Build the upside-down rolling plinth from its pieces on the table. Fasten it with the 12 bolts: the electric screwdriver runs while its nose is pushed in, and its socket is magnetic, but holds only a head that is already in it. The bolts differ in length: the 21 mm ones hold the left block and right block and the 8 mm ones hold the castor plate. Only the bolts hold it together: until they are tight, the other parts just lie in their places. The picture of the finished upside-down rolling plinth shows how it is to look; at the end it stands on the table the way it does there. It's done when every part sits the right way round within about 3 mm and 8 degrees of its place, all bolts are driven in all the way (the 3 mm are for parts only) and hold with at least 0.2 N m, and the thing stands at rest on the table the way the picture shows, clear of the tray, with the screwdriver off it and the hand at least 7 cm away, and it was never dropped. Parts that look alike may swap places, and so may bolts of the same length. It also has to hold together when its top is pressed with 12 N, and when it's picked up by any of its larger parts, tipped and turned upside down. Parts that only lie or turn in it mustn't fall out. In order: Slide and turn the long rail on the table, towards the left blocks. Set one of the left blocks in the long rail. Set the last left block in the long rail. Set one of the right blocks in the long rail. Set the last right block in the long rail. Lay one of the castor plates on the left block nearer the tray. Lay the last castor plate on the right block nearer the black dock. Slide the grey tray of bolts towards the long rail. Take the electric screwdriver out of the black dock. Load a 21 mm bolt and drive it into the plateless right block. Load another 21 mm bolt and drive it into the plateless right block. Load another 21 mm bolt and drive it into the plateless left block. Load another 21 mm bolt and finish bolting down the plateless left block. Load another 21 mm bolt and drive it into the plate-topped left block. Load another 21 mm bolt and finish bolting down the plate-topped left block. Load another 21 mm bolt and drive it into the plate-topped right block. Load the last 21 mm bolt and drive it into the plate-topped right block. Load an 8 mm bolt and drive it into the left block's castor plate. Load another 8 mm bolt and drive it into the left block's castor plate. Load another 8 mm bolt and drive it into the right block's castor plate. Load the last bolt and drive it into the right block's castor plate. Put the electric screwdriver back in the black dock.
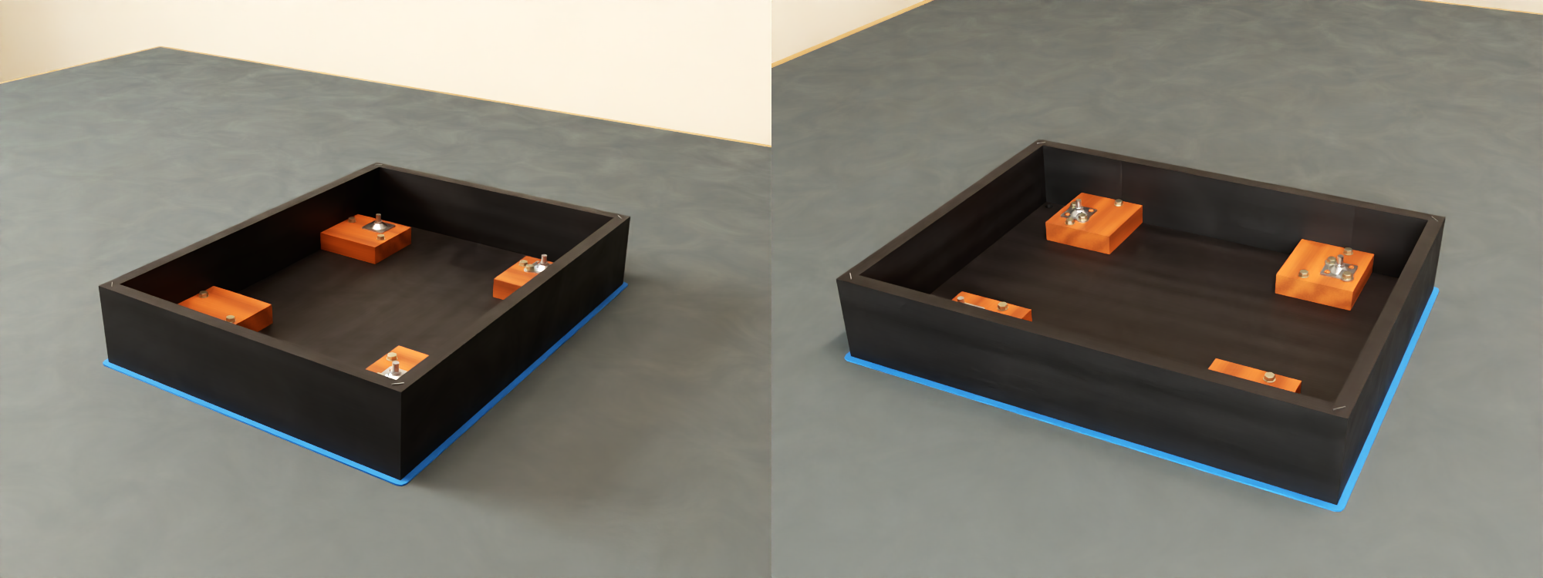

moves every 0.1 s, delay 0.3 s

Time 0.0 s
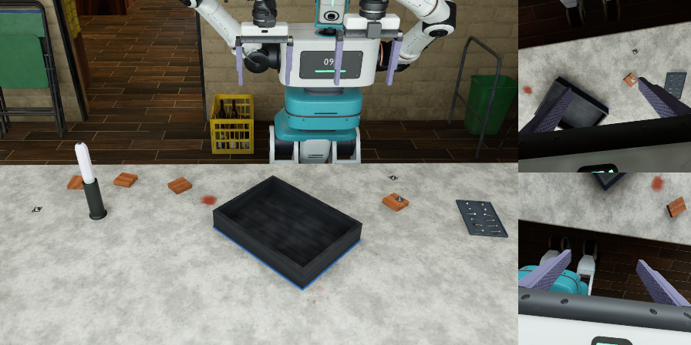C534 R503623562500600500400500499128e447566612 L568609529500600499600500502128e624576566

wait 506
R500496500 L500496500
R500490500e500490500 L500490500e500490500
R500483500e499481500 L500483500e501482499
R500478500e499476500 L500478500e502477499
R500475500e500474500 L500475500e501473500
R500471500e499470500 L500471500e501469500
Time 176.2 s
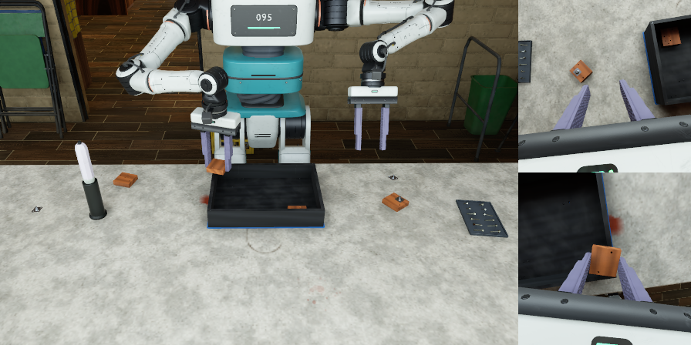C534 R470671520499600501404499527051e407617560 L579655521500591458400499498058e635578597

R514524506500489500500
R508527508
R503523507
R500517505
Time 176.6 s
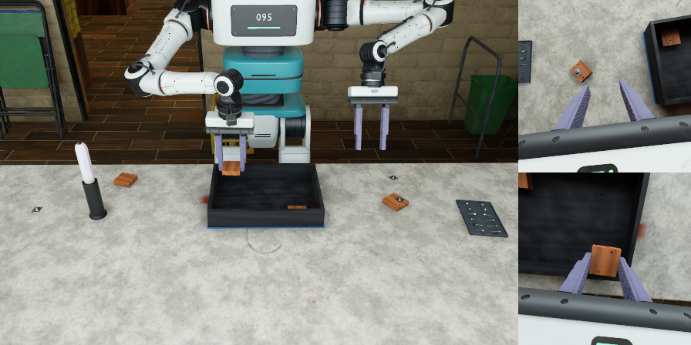C534 R480674521499600501400499502051e414617557 L579655521500591458400499498058e635578597

R499512502500500500500
R500508502
R501504501
hold
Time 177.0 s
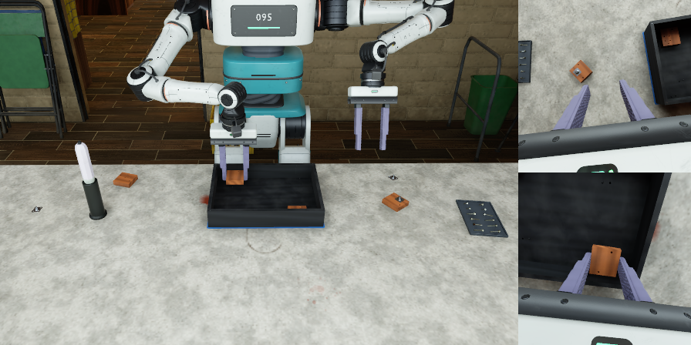C534 R481684524500600501400500500051e415621559 L579655521500591458400499498058e635578597

R500500500
hold
hold
hold
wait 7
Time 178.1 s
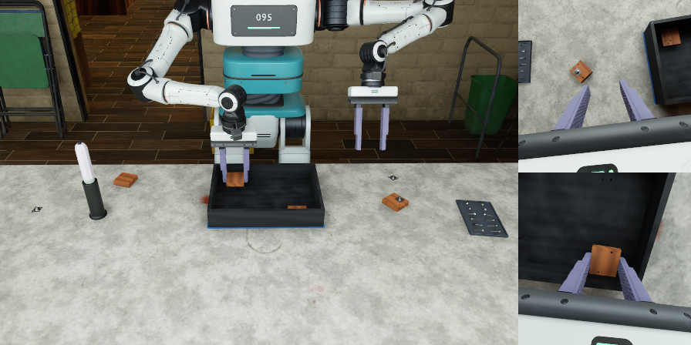C534 R481685524500600501400500500051e415622559 L579655521500591458400499498058e635578597

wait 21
R500501501
R500502502500499500500
R500503503
R500503503
R500503502
R500503501
R499503500
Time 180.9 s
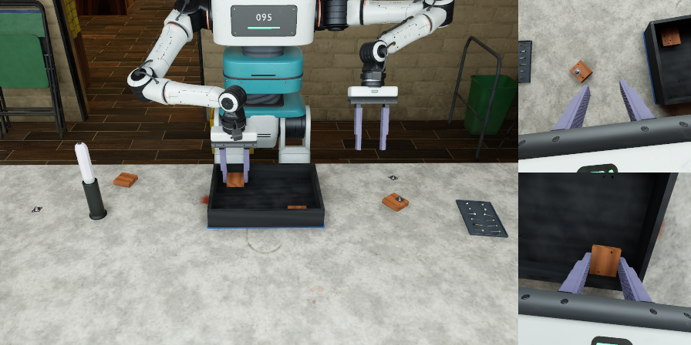C534 R481686525500600501400500499051e414623559 L579655521500591458400499498058e635578597

R500503500
R500503500
hold
hold
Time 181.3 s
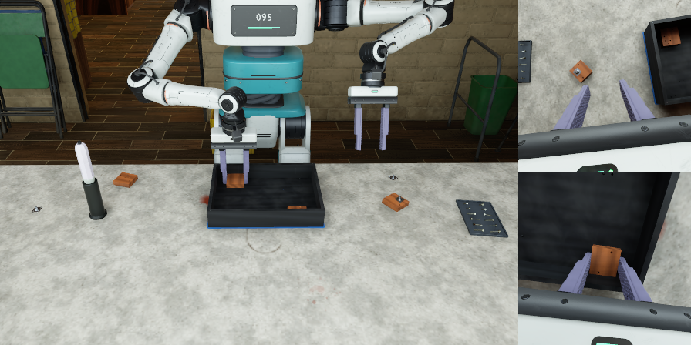C534 R481687525500600501400500499051e414623560 L579655521500591458400499498058e635578597

R500502500500500500500
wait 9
R500501500
hold
R500500500500500500514
R500500500500500500508
hold
hold
hold
hold
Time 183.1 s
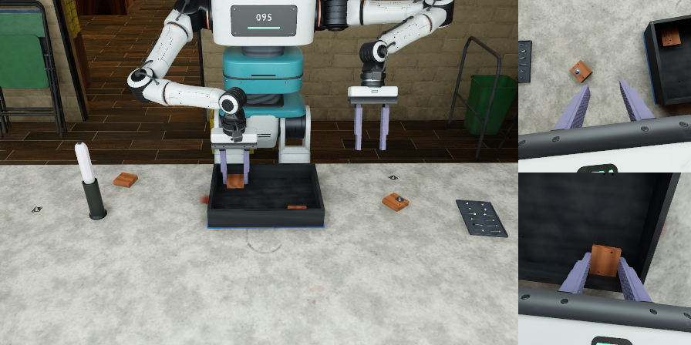C534 R481688525500600500400500499051e414623560 L579655521500591458400499498058e635578597

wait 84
L500500500500500500509
R500494499 L502502498500498500500
R500486498 L505505494500495499500
R498477497e499493497 L509509490500491499500
R495468496499500500500 L513512487500488500500
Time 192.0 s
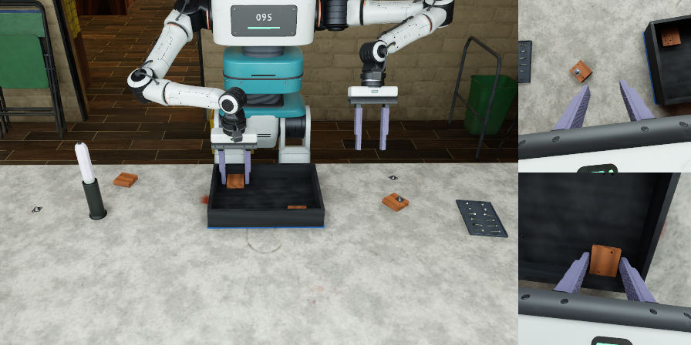C534 R481687526500600500400500499059e414623560 L579655521500591458400499498058e635578597

R484467495496500500500 L516515484499486499500
R469472495493500500500 L518517482498484499500
R459479496491500500500 L518517481498483499500
R455483496490500500500 L519517481498482499500
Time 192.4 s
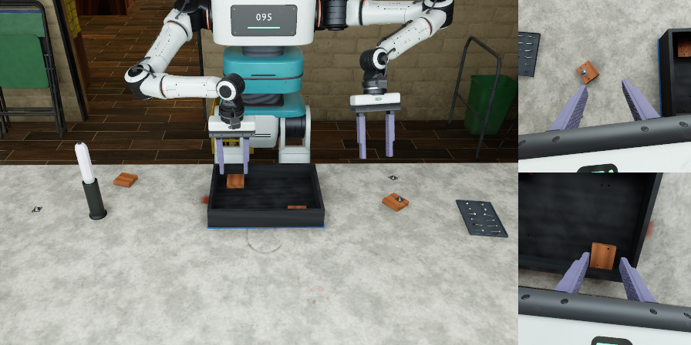C534 R480676524500600498400500498059e413620558 L583660516507591459402500482067e633578593

R453485495490500500500 L519517482497483499500
R453485495490500500500 L519517482496483499500
R454485496489500500500 L517518484496485499500
R454486496489500500500 L513520488497489499500
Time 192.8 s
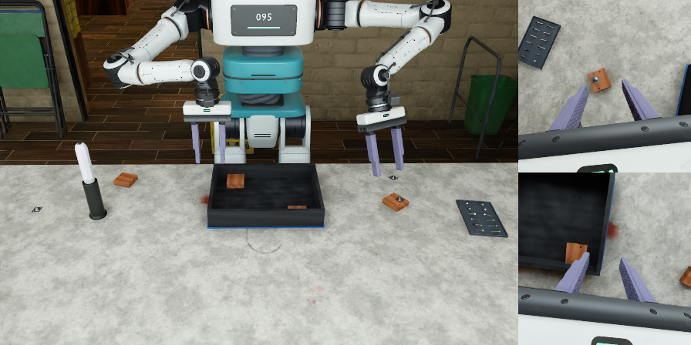C534 R461666522500599483400500499059e397614565 L592668508520590460410501457067e629580585

R458487496490500501500 L508520493498493499500
R463488497492500501500 L503517497
R471491497494500500500 L501511500
R480494498495500500500 L500504500
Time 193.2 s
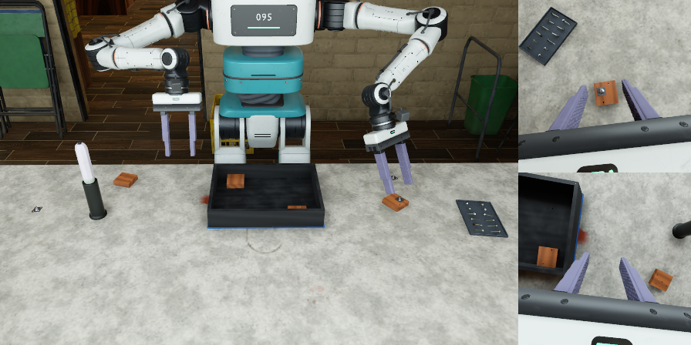C534 R440660520501594467400500499059e379607582 L599677502529587461420499440067e625584578

R489496499
R496498499499501500500
hold
R500501500500500500500
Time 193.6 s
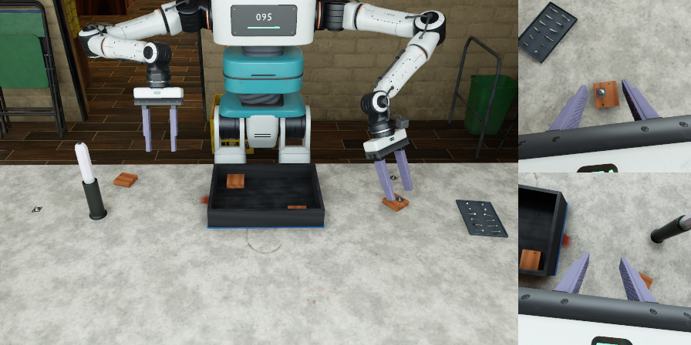C534 R429656519500591459400500498059e371601595 L599680501530587461421499439067e623586576

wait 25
L500501500
L500505500
L501510499
L501513499
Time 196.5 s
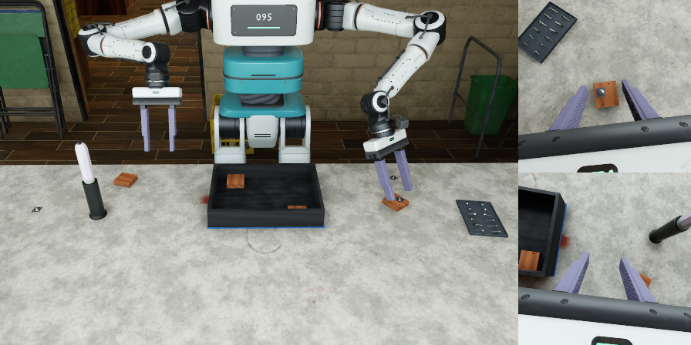C534 R429656519500591458400500499059e371601596 L599680501530587461421499439067e623586576

L501512500
L500509500
L500507500
L500504500
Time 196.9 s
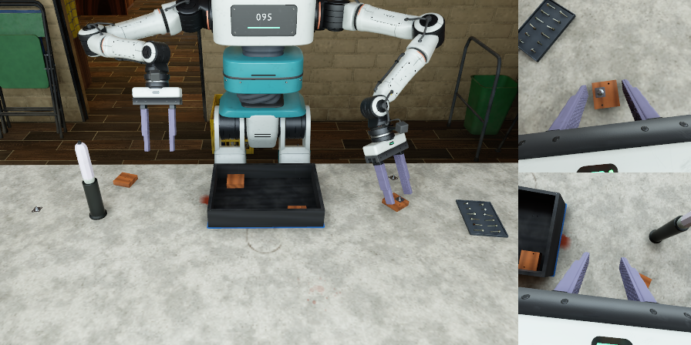C534 R429656519500591458400500499059e371601596 L599684501530587461421499439067e622588575

L500503500
hold
hold
L500500500500500500460
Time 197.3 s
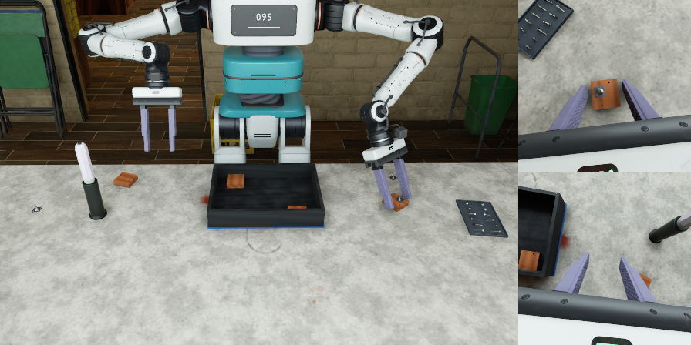C534 R429656519500591458400500499059e371601596 L599687501530587461421499439067e622590575

L500500500500500500460
L500500500500500500460
hold
L500500500500500500460
L500500500500500500490
L500500500500500500490
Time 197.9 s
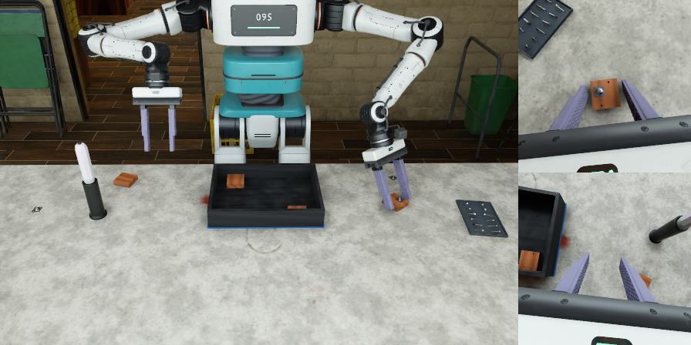C534 R429656519500591458400500499059e371601596 L599688501530587461421499439064e622590575

L500500500500500500490
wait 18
L500493500
L499485500e502490502
Re500502500 L492477502500503500500
L481472504501506500500e503486504
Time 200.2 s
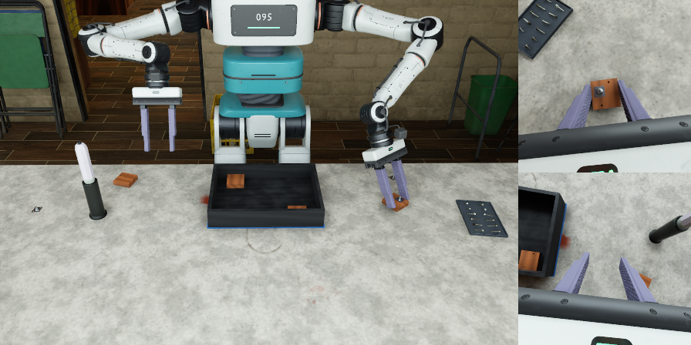C534 R429656519500591458400500499059e371601596 L599687501530587461421499439051e622590575

R500500501 L471470507501508500500
L462471508501510501500
L457479510501512501500
L454485511501512500500
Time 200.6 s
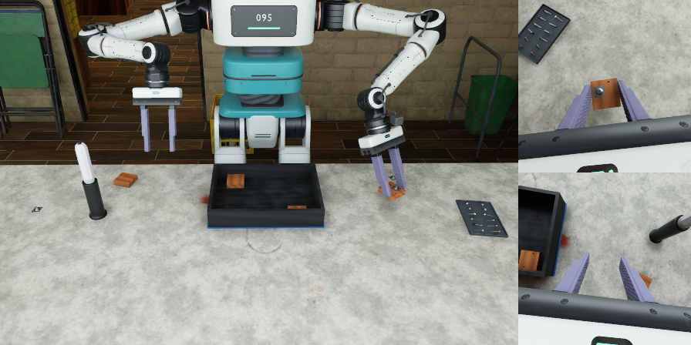C534 R429656519500591458400500499059e371601596 L594677502527587459417499444051e623585576

L452492511501512500500e485493484
L451497511501512500500
L450500512500512500500
L450501512500512501500
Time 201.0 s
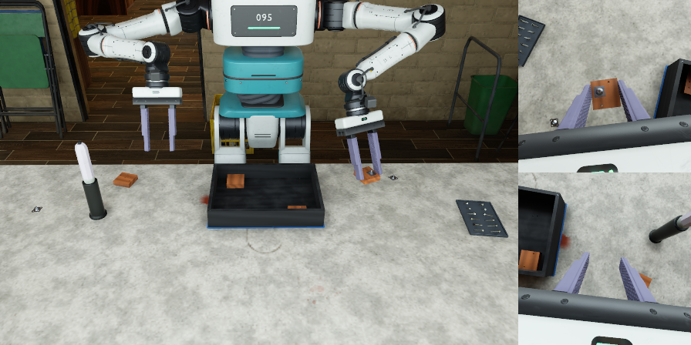C534 R429656519500591458400500499059e371601596 L574668507519588456409500460051e621581574

L450501512500511501500e475499480
L450501512499511500500
L450501512499512500500
L452502512499512501500
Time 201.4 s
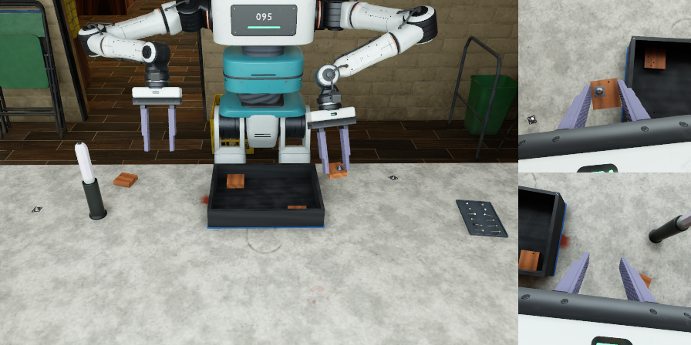C534 R429656519500591458400500499059e371601596 L549668513510588454402500479051e609580563

L462512512499509501500
L475524513499506500500
L488527511
L497524508
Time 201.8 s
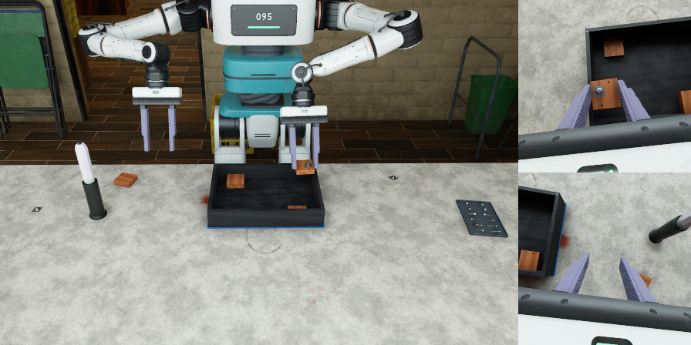C534 R429656519500591458400500499059e371601596 L530669517503587451400500494051e599581556

L500517505
L500511504
L500508503
L500505501
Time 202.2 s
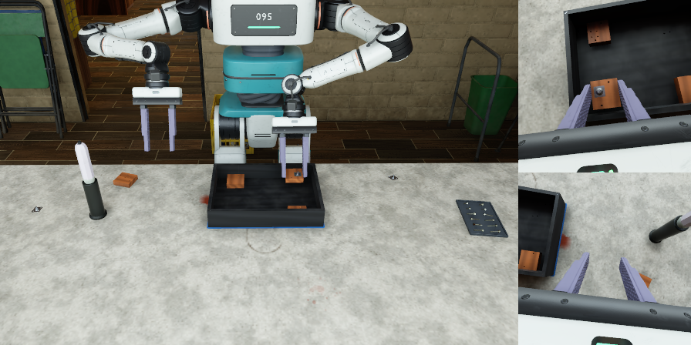C534 R429656519500591458400500499059e371601596 L525680522501587451400500498051e592589553

hold
L500501500
hold
hold
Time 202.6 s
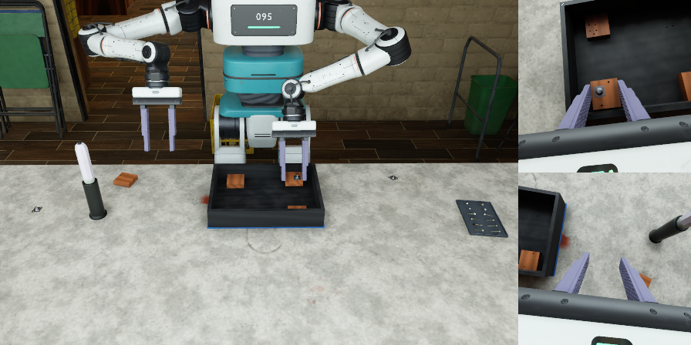C534 R429656519500591458400500499059e371601596 L525683522501587451400500497051e591592553

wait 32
L500500501
L500502502
L500504503
L500504502
L500503501
L500503500
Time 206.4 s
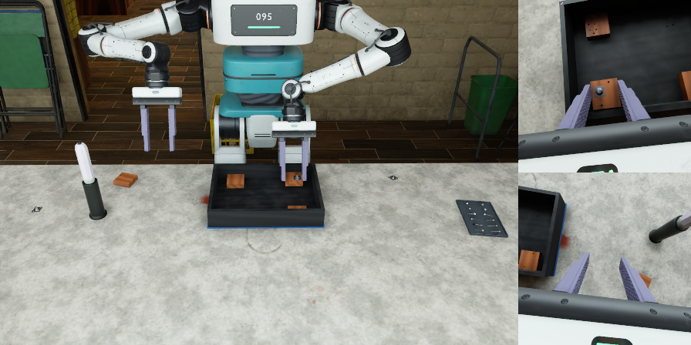C534 R429656519500591458400500499059e371601596 L525684523501587451400500497051e591592553

L500503500e499498499
L500502501
L500503500
L500502500
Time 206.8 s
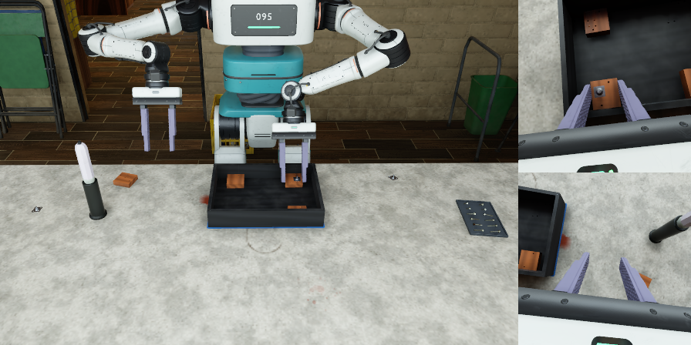C534 R429656519500591458400500499059e371601596 L525685524501587450400500497051e591593553

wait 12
L500501500
L500500500500500500514
L500500500500500500508
hold
hold
hold
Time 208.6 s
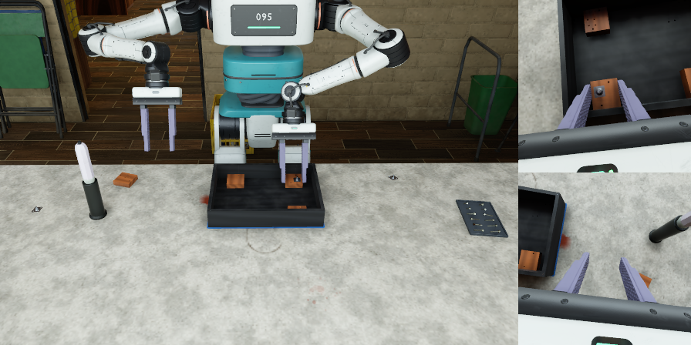C534 R429656519500591458400500499059e371601596 L525686524501587450400500497051e591593553

hold
hold
hold
L500500500500500500504
hold
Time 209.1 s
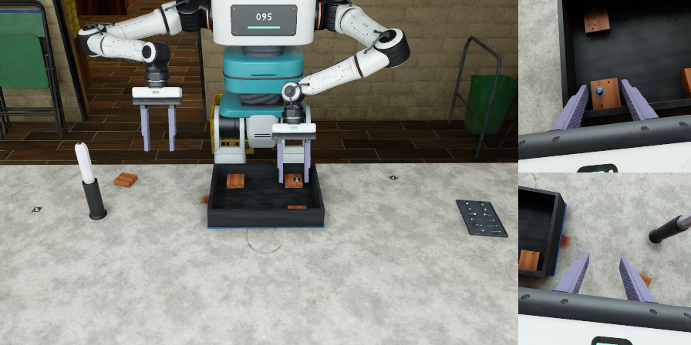C534 R429656519500591458400500499059e371601596 L525686524501587450400500497065e591593553

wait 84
R500500500500500500509
R499501500501502499500 L500494499
R497502501501505498500 L500486498
R494503502502508498500 L501475496
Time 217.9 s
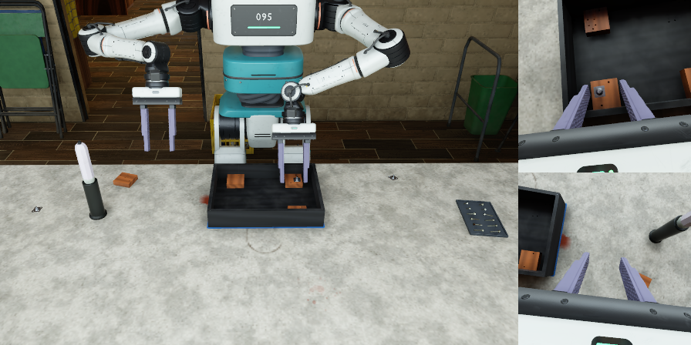C534 R429656519500591458400500499059e371601596 L525686524501587450400500497059e591593553

R492505502503512497500 L505467496
R491506503504514495500 L517468496501500500500
R491506504504516495500 L532474498502500500500
R490506504504517496500 L542479498502500500500
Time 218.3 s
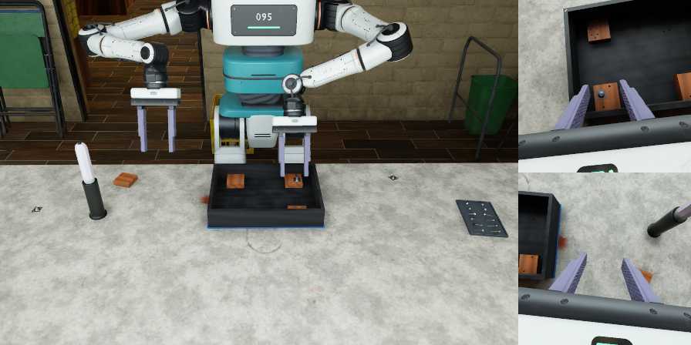C534 R427657519499592461400503509068e370601596 L526677522501587450400499498059e592588553

R490507503504517496500 L546484499503500500500
R489507503504517496500 L547486499503500500500
R489506504504517496500 L548487499502500500500
R489506504504517497500 L548487500502500500500e535493542
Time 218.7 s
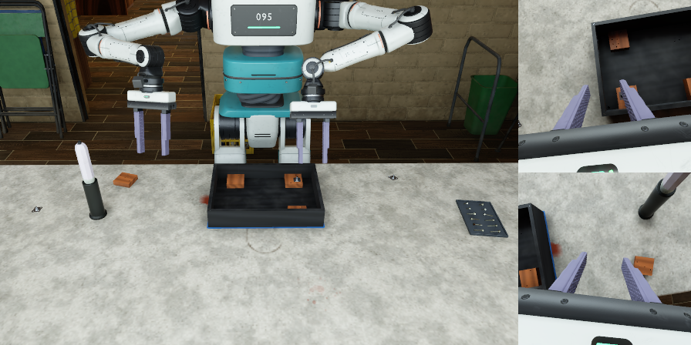C534 R422660521497594467406508533068e370601596 L541666521500588453400499498059e606579561

R489507504504517497500 L547487500503500499500
R489507504503517497500 L543488499
R489506504503517498500 L537490499502499500500
R490506503503517498500 L529491499502499500500
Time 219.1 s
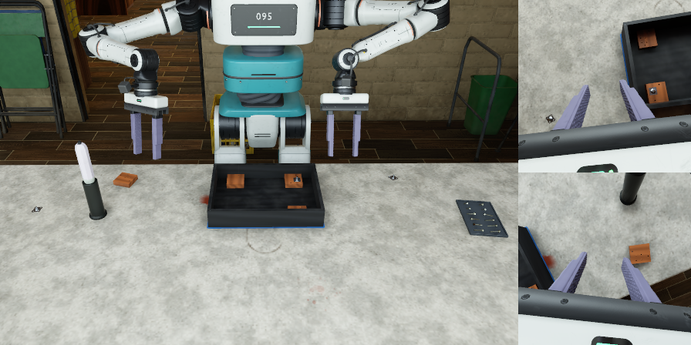C534 R417663523494596474419511557068e370602596 L562660521500590456400499498059e625576580

R490507503503517498500 L520494499
R489507503503517498500 L511497500501500499500
R489506504503517499500 L504499500
R490506504503517499500
